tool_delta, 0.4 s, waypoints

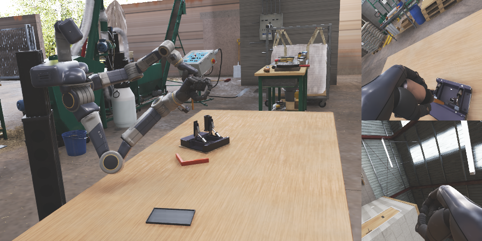R 98 203 1283, 67 11 -74, 40 -89 23, 0, tips 18 40 106, 19 53 107, 7 43 68, -10 41 60, -21 41 55. L 41 256 1768, 1 100 1, -100 1 -6, 27, tips 14 -24 125, 23 -66 125, 6 -65 125, -10 -43 56, -21 -42 51. Base. Camera 580, -1 23 97, 100 6 0

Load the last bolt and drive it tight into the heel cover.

R572506436480525462500t500501499i500499500m500500499r500500500l500500500 L500500499500500500485t503478494i498511497m500508497r500500500l501501500 B500500500
